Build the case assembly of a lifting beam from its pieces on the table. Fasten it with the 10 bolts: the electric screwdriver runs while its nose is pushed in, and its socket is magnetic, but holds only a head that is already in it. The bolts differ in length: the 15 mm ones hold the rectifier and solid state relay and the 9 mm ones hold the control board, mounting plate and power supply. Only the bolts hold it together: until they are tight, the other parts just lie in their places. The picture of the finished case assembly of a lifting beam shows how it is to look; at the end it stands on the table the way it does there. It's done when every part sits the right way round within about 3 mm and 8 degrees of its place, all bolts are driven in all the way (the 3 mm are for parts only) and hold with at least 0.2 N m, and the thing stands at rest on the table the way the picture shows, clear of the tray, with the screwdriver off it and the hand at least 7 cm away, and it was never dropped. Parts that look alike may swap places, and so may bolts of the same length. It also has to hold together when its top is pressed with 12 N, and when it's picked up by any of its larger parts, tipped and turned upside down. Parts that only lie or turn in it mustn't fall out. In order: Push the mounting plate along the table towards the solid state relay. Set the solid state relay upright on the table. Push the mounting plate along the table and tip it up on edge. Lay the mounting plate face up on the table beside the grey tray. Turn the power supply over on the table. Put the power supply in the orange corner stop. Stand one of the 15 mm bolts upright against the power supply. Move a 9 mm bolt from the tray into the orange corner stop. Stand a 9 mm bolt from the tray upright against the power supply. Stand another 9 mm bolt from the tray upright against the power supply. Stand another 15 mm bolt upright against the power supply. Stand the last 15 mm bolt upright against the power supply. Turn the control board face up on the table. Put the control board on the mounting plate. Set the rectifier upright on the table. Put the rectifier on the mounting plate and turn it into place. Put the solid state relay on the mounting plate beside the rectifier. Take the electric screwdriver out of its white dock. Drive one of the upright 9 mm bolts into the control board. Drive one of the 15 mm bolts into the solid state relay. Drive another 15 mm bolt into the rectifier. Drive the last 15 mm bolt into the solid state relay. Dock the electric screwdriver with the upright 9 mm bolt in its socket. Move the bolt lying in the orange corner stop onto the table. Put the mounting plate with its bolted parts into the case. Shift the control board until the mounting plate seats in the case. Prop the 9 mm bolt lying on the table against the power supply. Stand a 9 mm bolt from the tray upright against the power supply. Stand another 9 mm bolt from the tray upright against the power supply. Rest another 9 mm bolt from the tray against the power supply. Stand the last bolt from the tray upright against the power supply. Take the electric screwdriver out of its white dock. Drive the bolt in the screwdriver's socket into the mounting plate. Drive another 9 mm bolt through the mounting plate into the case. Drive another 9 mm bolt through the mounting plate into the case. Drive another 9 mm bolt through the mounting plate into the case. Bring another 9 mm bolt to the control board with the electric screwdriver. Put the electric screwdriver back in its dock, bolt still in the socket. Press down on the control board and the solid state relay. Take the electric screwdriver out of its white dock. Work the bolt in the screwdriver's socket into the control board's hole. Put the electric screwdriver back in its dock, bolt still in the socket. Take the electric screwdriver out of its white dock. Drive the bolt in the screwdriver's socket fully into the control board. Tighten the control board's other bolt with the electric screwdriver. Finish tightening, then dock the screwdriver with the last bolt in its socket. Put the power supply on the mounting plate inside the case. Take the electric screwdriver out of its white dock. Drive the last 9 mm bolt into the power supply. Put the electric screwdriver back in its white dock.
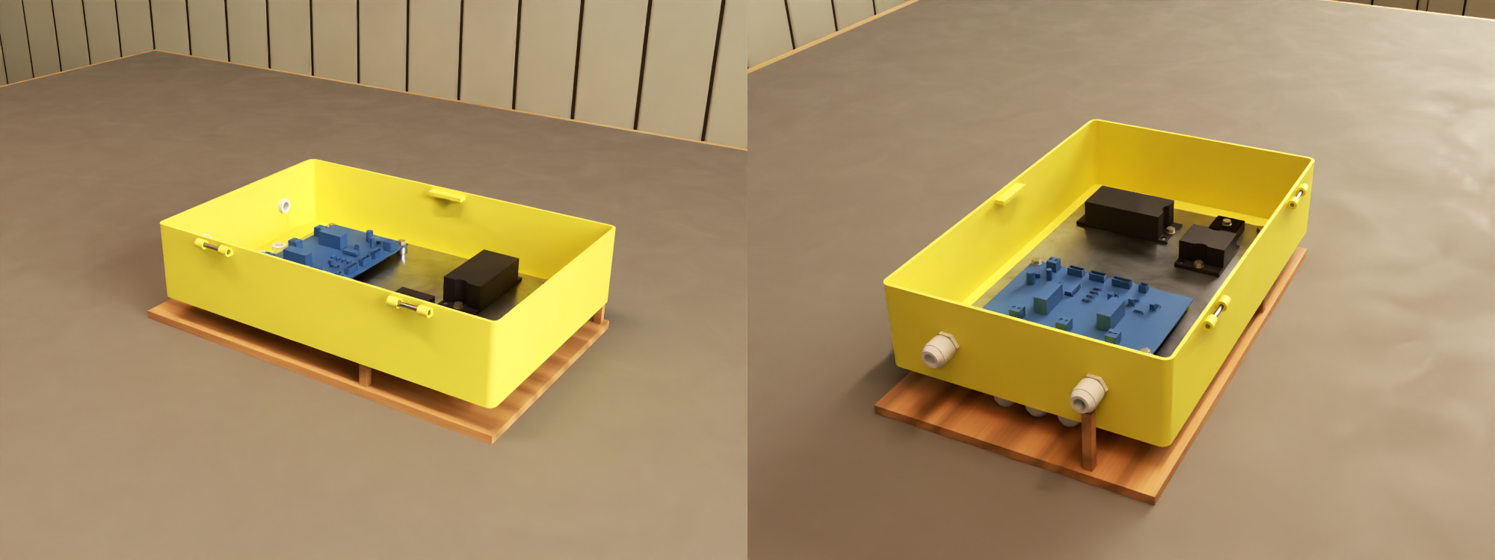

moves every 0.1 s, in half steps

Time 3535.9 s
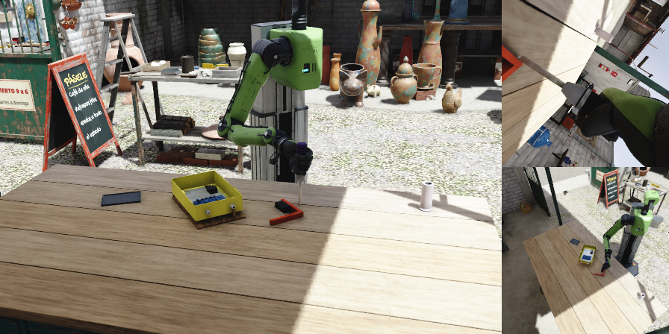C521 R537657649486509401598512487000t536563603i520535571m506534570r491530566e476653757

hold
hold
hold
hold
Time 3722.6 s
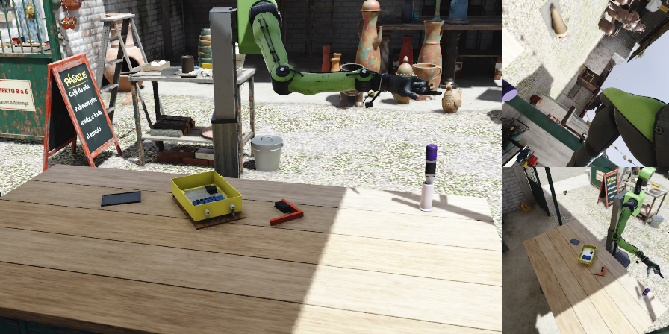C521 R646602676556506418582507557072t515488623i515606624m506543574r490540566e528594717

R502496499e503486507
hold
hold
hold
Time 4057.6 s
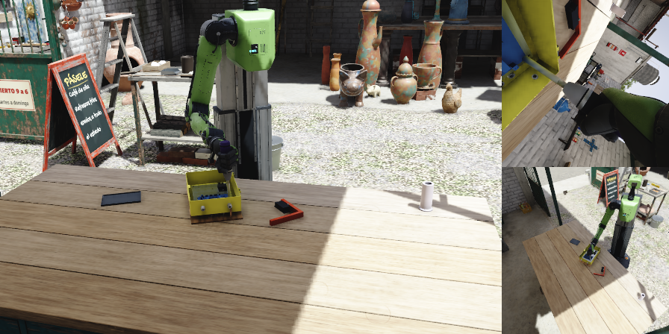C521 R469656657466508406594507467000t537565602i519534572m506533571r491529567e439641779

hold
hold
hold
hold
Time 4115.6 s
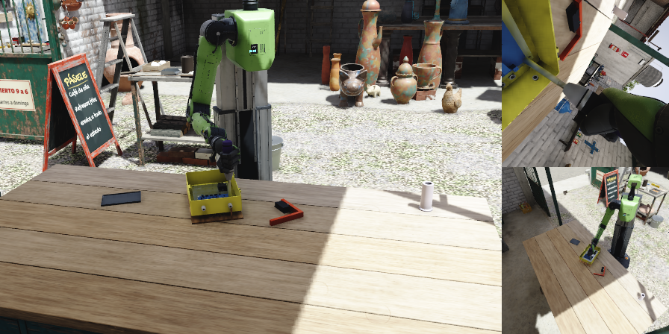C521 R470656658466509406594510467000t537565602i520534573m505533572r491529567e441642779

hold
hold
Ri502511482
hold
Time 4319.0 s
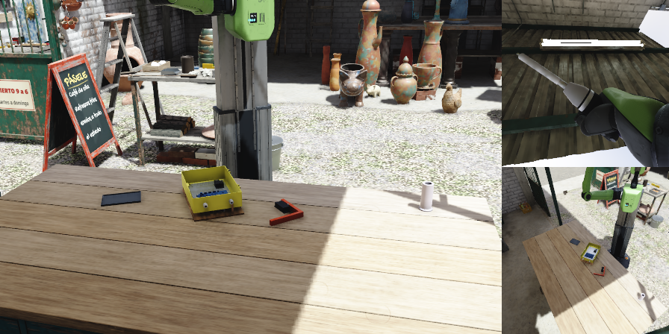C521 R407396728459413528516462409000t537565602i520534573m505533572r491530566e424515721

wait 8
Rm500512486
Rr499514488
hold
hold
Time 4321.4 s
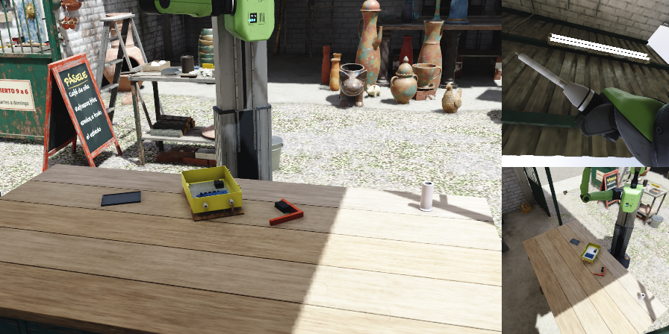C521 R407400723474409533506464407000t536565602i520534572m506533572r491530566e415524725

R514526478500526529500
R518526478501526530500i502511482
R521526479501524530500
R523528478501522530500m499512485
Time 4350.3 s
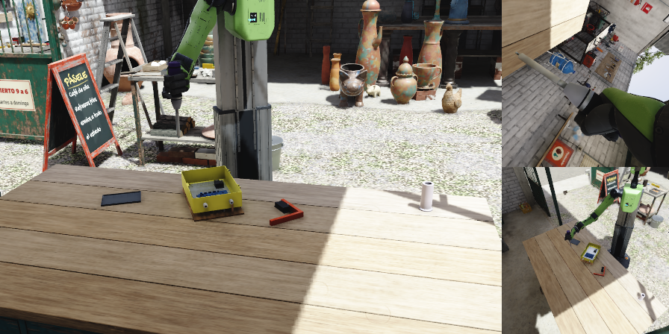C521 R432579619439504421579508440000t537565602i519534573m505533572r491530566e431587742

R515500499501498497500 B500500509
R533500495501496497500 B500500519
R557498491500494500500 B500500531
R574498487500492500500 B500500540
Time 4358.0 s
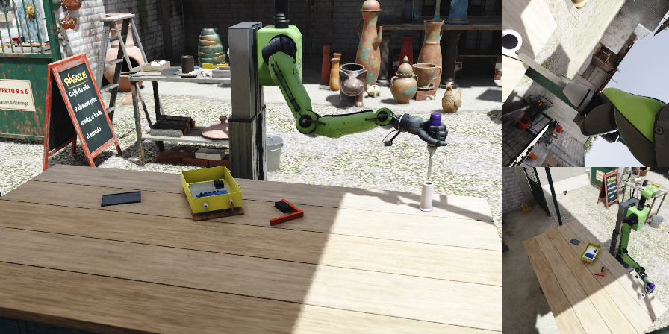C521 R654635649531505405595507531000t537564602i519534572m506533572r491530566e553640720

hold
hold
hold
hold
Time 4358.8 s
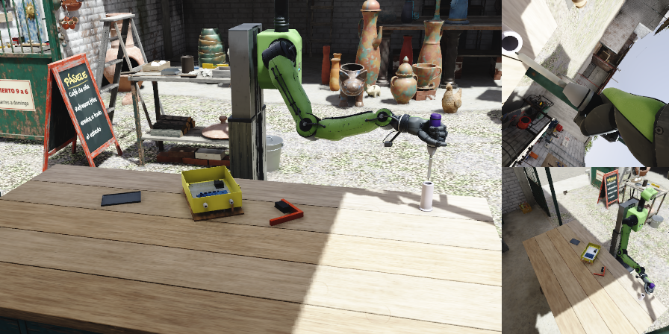C521 R654635650530505405595507531000t537564602i519534572m505533572r491530566e553642720

Rm500512485r498513488
R501502506
hold
hold
R500498504
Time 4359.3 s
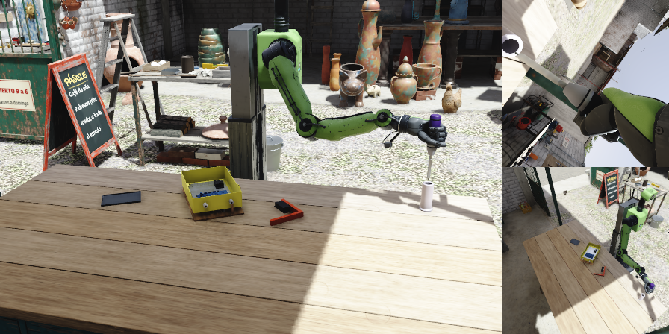C521 R655635650531505405595507531000t537564602i519534572m505533571r491530565e553642720

hold
Rm501512486
hold
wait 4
Rm500512486
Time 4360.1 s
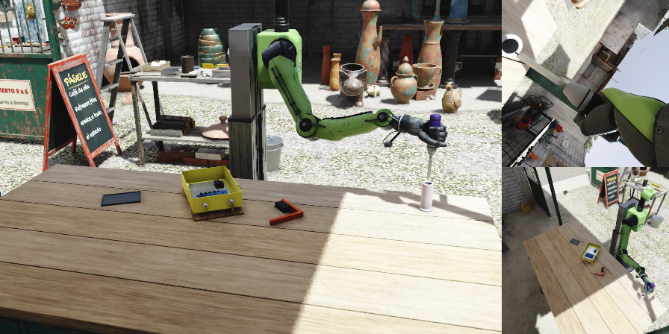C521 R655635650531505405595507531000t537564602i519534572m506533571r491530565e553642720

Rr499514489
hold
hold
hold
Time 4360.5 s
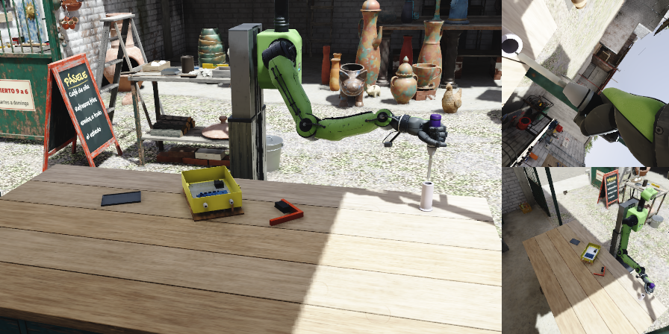C521 R655635650531505405595507531000t537564602i519534572m506533572r491530566e553642720

hold
hold
Rm499512485
hold
Ri503511484
Rr499513488
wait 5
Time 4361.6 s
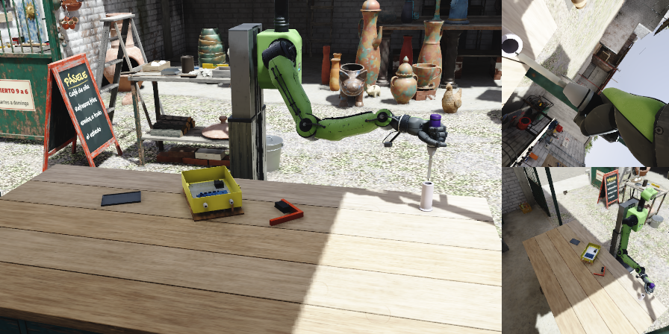C521 R655635650531505405595507531000t537564602i520534573m505533571r491530566e553642720

Ri502511483m500512486
hold
hold
hold
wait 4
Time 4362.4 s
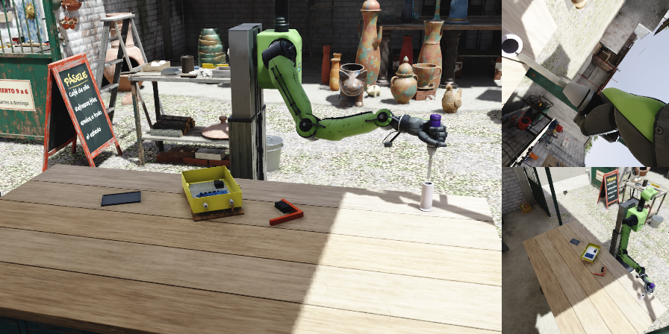C521 R655635650531505405595507531000t537564602i519534572m505533571r491530566e553642720

Rm501512485
R500500504
R503504505502498499500
R505510506
R505516506
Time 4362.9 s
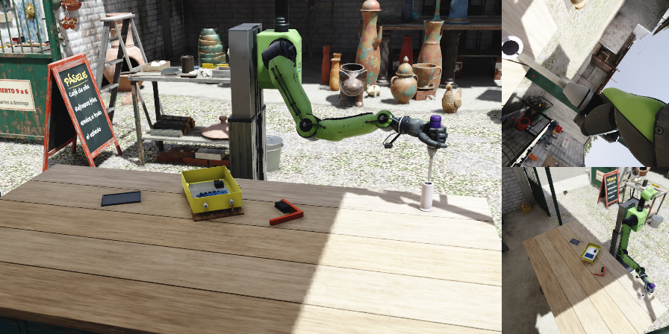C521 R655637651531505405595506532000t537564602i520534572m506533571r491530565e553642720

R503524505500496500500
R501538506m500512485
R500552504503496501500
R500556504503496501500
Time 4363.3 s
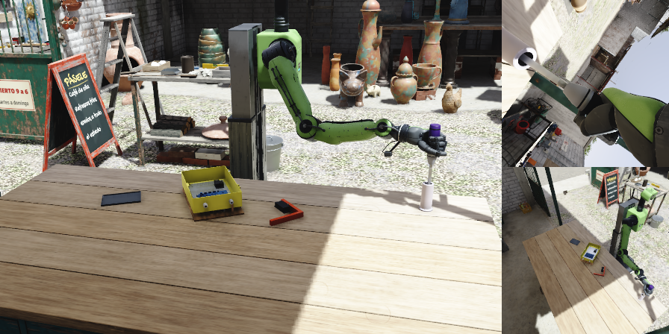C521 R656645651534505406594506534000t537564602i520534572m506533571r491530565e553644722

R500556504500496500500
R501552506500496500500m499512486
R501546506
R501540506503498501500
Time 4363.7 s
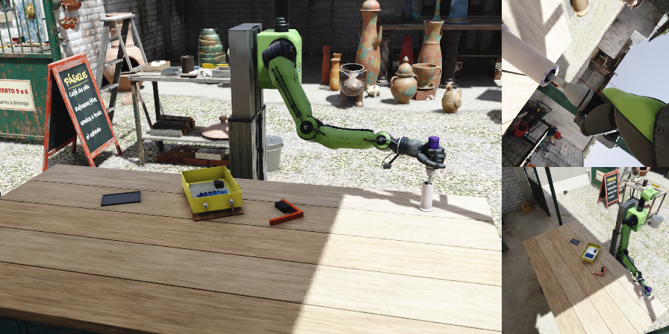C521 R656656651536504407593506536000t537564602i519534572m505533571r491530565e554645724

R500534504503498501500
R500528504
R500520504
R500516504
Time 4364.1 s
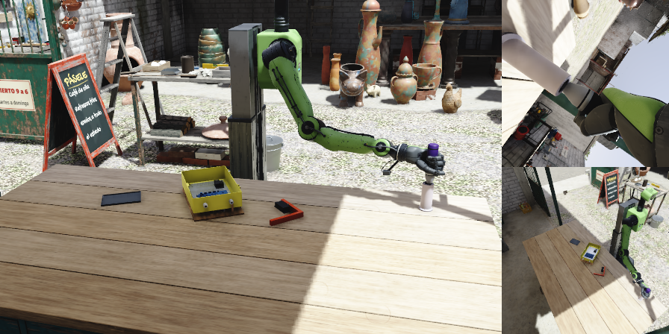C521 R656662651537505407593506537000t537564602i519534572m505533571r491530565e555646725

R500510504
R497508504r498514489
R497510504
Rm500512486
R499510503501500502500
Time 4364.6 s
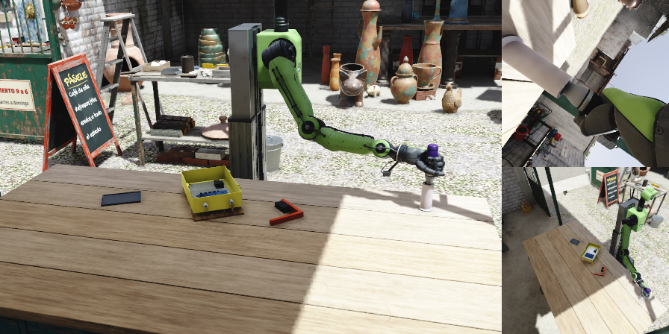C521 R656662651537505407593506537000t537564602i519534573m505533571r491530566e555646726

hold
hold
Rm501512485
R498512501498500501500t498501500i501503496m500506493r499507494
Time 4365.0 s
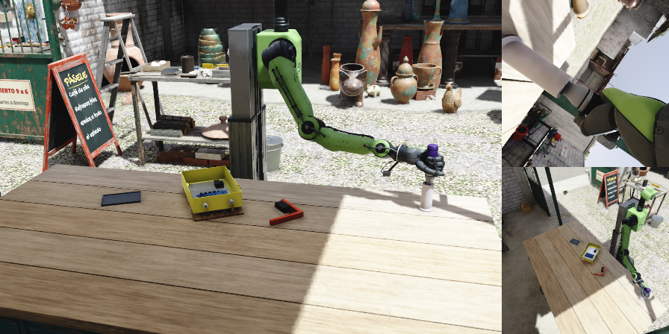C521 R656662651537505407593506537000t537564602i519534573m505533571r491530566e555646726

Rt498492508i501499509m500503500r500506496
Rt497472520i501514538m500513527r499504514
R499512498501500502500t490445522i503546552m499537547r498526546
Rt481439513i501565540m498567546r496559552
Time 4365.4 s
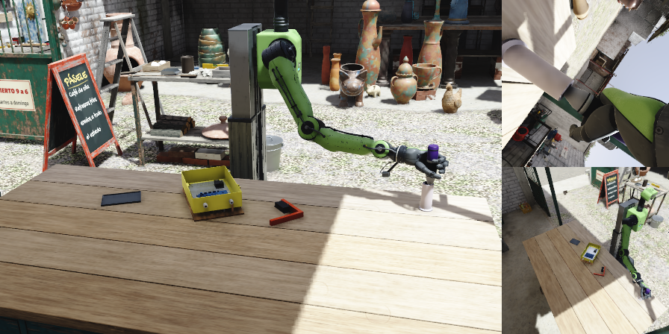C521 R656664652537505407593506537019t531525626i521562623m504555612r489542601e555646726

Ri500552513m499558525r498570536
Rt488475496i499526498m501528505
Rt495489497i500511497m500513499
Ri500507498r500507498
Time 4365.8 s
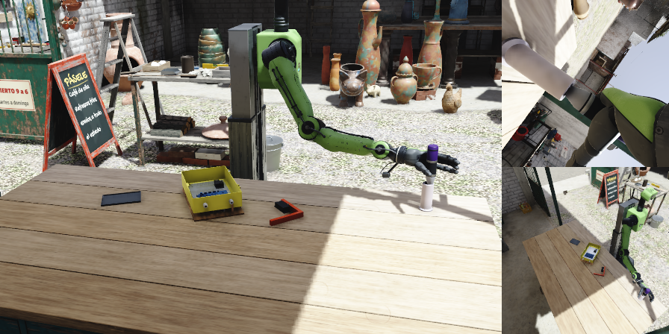C521 R656664652537505407593506537096t516489624i521603625m504603626r488604622e555646726

hold
hold
R500498504r500501500
R498496510500498500500
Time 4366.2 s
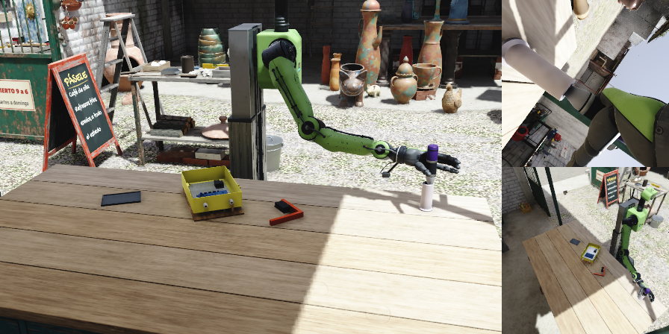C521 R656663652537505407592506538096t515488623i521606624m504606625r487607621e555646726

R496494520500496500500
R493492532500494500500
R486490546500492500500
R479486559500490500500
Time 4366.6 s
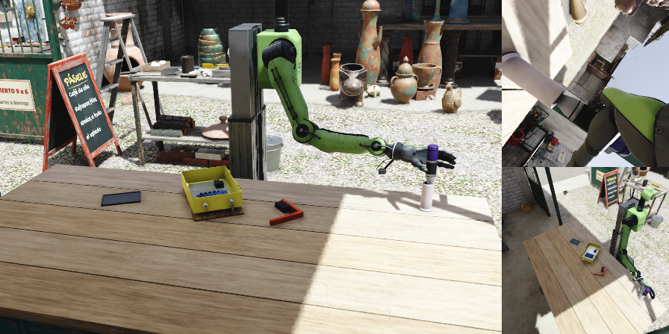C521 R654662659541505409591506541096t515488623i521606624m504606625r487607622e550649727

R472482566500490500500
R470480567500490500500
R471482560500490500500
R473486550500492500500
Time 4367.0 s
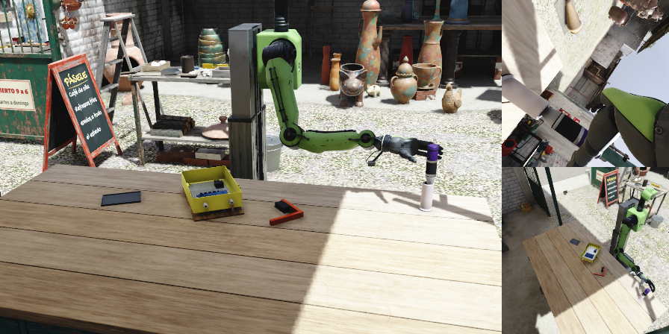C521 R648658673547505412588506548096t515488623i521606624m504606625r487607622e537654729

R480490534500494500500
R490494516
hold
hold
hold
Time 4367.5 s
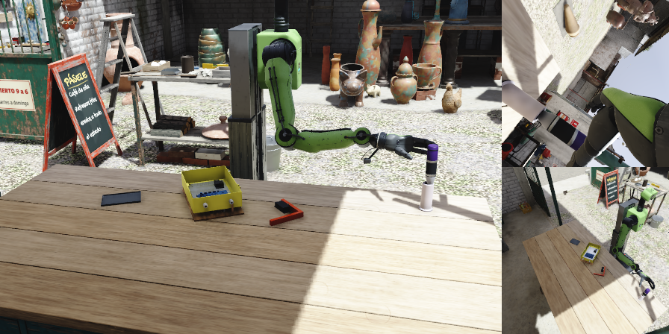C521 R646657676549505413587506549096t515488623i521606624m504606625r487607622e533654729

hold
hold
hold
hold
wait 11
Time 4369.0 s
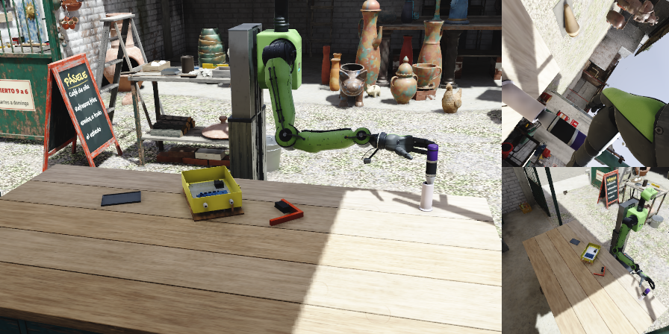C521 R646657676549505413587506549096t515488623i521606624m504606625r487607622e533654729

hold
hold
hold
hold
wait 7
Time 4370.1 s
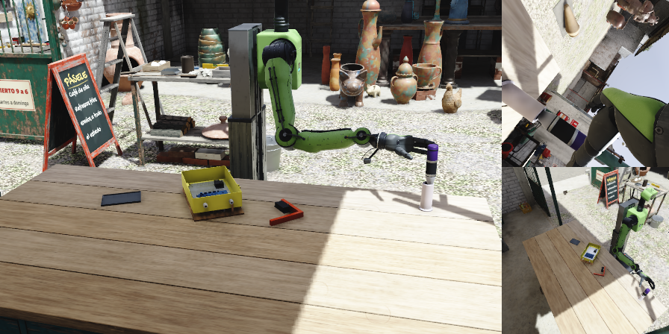C521 R646657676549505413587506549096t515488623i521606624m504606625r487607622e533654729

hold
hold
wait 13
Rm500496500
Ri498500500m500476497r500484501
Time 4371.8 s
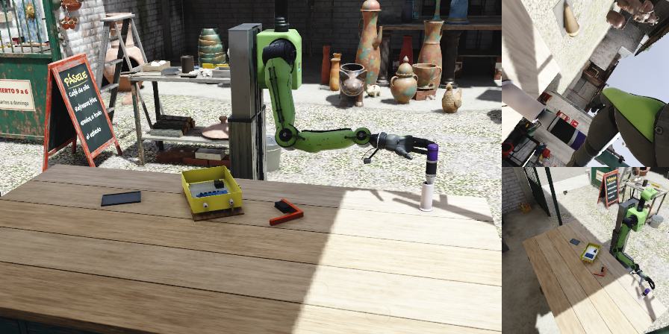C521 R646657676549505413587506549096t515488623i521606624m504606625r487607622e533654729

Ri496499500m501449480r500456492
Ri495499500m502445456r502438465
Rm502466457r503453448
Rm501488474r502479458
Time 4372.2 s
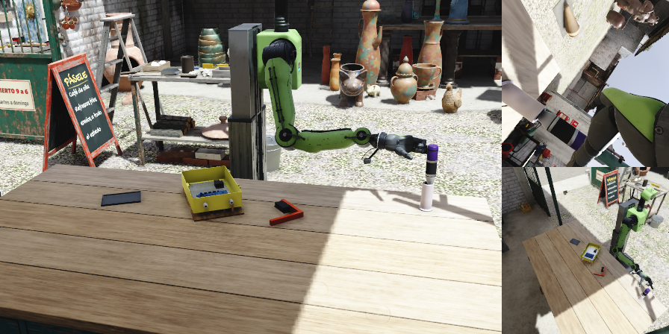C521 R646657676549505413587506549073t515488623i516606624m506545586r489543589e533654729

hold
Rm500499495r500499494
Rr500501496
hold
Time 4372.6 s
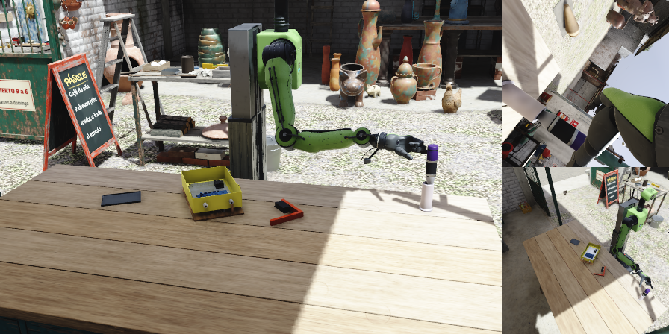C521 R646657676549505413587506549072t515488623i515605624m506543575r490539568e533654729

hold
hold
hold
hold
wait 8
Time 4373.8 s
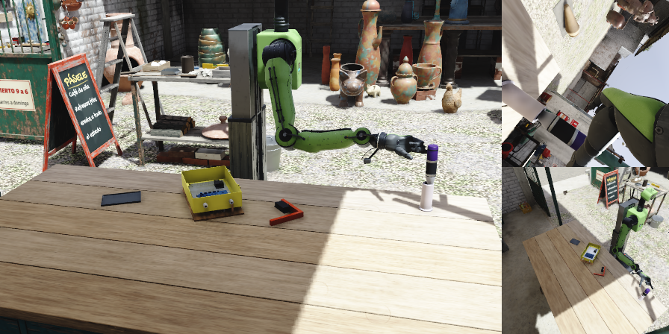C521 R646657676549505413587506549071t515488623i515605624m506543574r490540566e533654729

hold
hold
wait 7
R500498500
R500490500e500490500
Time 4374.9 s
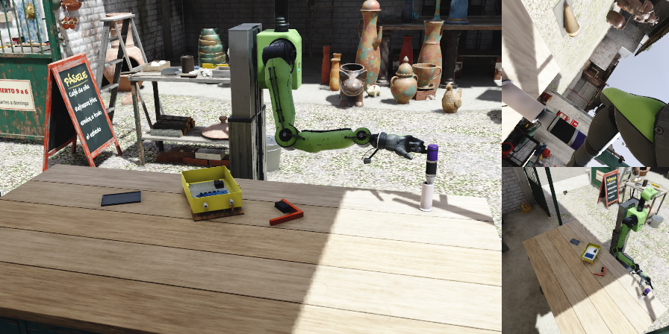C521 R646657676549505413587506549071t515488623i515605624m506543574r490540566e533654728

R500476500e500476500
R501464502e501462502
R501454502e501452502
R500444500e501442502
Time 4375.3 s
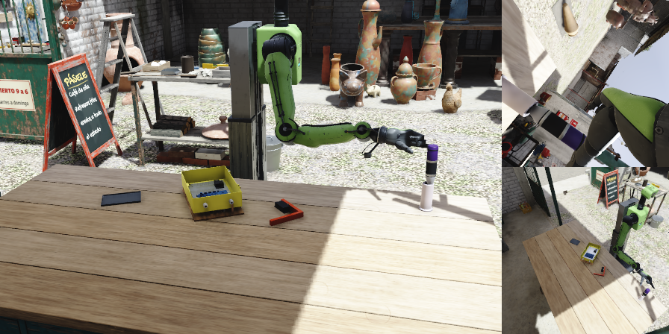C521 R646650676549505413587506549071t515488623i515605624m506543574r490540566e533648729

R500434500e500432500
R500430500e501424502
R500428500e500416504
R500428500e502408508
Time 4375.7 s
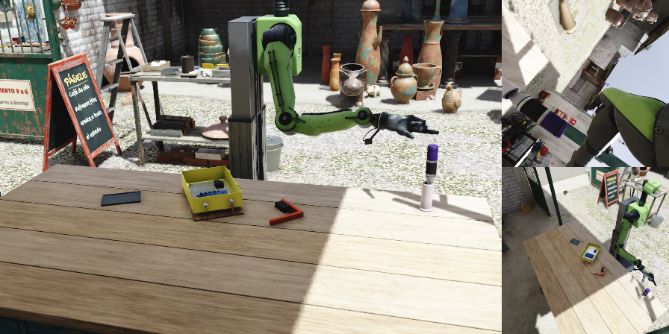C521 R646636676549505413587506549071t515488623i515605624m506543574r490540566e533637727

R500430500e501402511
R502436499e502400513
R502444499e501402517
R501456502e501408517
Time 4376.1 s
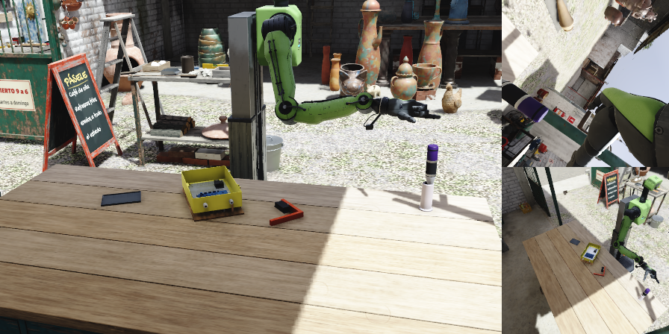C521 R646624676548504412587506548071t515488623i515605624m506543574r490540566e533626726

R501468502e500420518
R501484502e500436518
Re501454515
R500500500
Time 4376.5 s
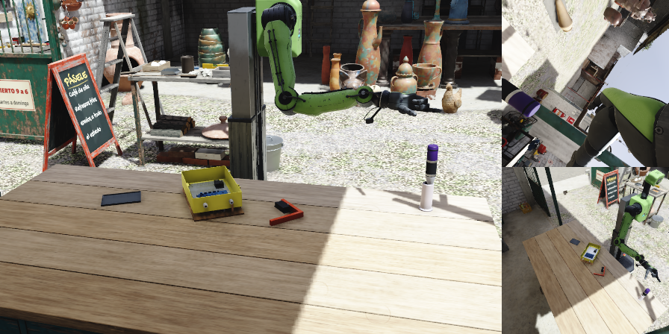C521 R646618676549505413587506549071t515488623i515605624m506543574r490540566e533617728

hold
hold
hold
hold
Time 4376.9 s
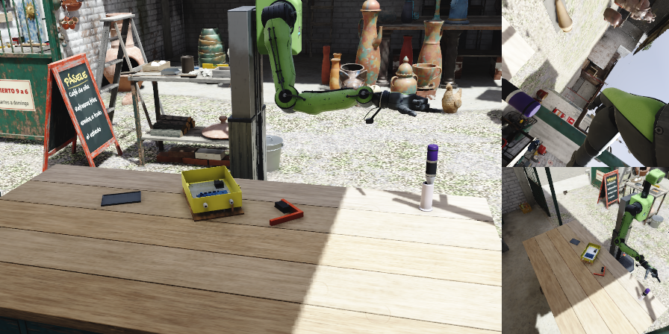C521 R646618676549505413587506549071t515488623i515605624m506543574r490540566e533616728

B500500498
R493498494 B500500490
R478498477501502502500 B500500477
R460498457502504504500 B500500462
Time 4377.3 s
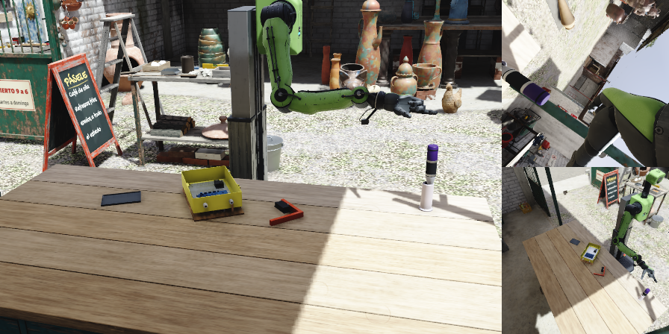C521 R638618668545506411589507545071t515488623i515605624m506543574r490540566e529615726

R447496448503504505500 B500500449
R442496448504506505500 B500500439
R446494455504506505500 B500500431
R455494466504506505500 B500500425
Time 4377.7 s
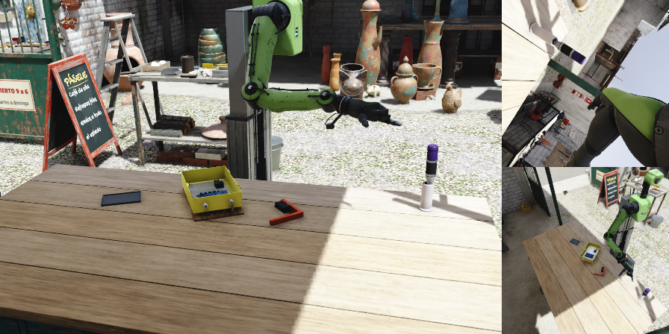C521 R595618641524510403596509525071t515488623i515605624m506543574r490540566e502608719

R466496474504506505500 B500500421
R474498483 B500500421
R485500492501502502500 B500500424
R502500499 B500500428
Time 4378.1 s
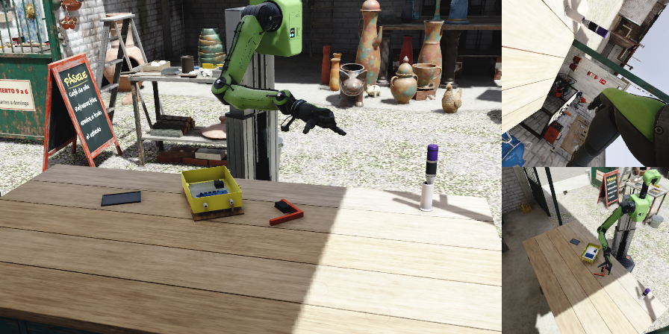C521 R548618626500512401599510501071t515488623i515605624m506543574r490540566e475604723

R516498506497500499500 B500500435
R532498511497498499500 B500500445
R546500514495496498500 B500500458
R560504516494494496500 B500500470
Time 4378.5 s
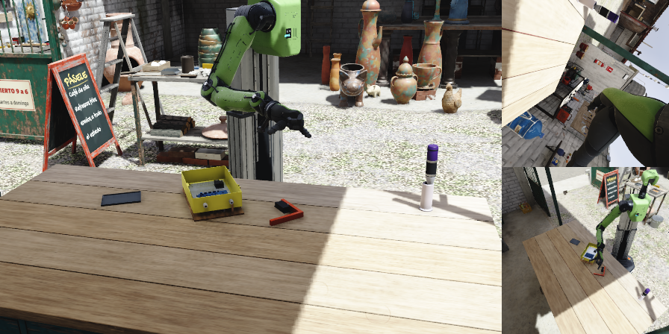C521 R526618626487509401599509488071t515488623i515605624m506543574r490540566e464607733

R571504515492494497500 B500500484
R578504516492494497500
R573502514495494498500
R554502512496496497500
